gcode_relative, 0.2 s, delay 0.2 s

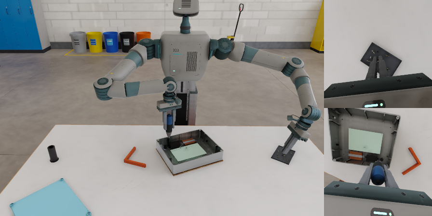R 418 -97 165, 0 0 -100, 40 -92 0, 37. L 469 565 37, 1 -33 -94, -100 -5 0, 7. Base. Camera 1604 -110 896, -89 -2 -46, -2 100 -1

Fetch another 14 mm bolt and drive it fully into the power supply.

T1 G91 G1 X-0.3 Y-0.3 Z3.3 A0.0 B0.0 C0.0 S0.0
T2 G91 G1 X0.9 Y-1.2 Z-4.3 A0.3 B0.0 C0.0 S8.7
